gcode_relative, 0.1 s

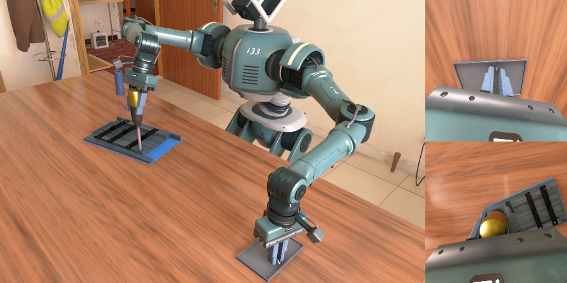R 499 -102 180, 34 3 -94, 10 -100 1, 37. L 515 505 15, 0 0 -100, 97 -25 0, 12. Base. Camera 1020 808 647, -60 -63 -50, -73 68 2

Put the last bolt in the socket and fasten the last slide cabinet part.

T1 G91 G1 X0.2 Y-0.3 Z-0.7 A0.0 B0.0 C0.0 S0.0
T2 G91 G1 X0.0 Y0.0 Z0.0 A0.0 B0.0 C0.0 S6.6
